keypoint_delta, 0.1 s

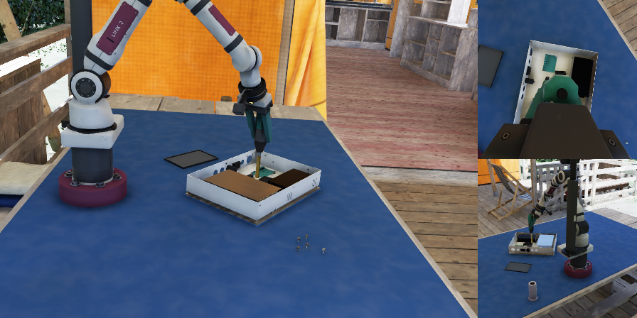R 92 397 1247, 24 90 37, 84 0 -54, 34. Camera 557, 3 35 94, 100 -8 0

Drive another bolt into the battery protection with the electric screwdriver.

R500498500528501482471501518
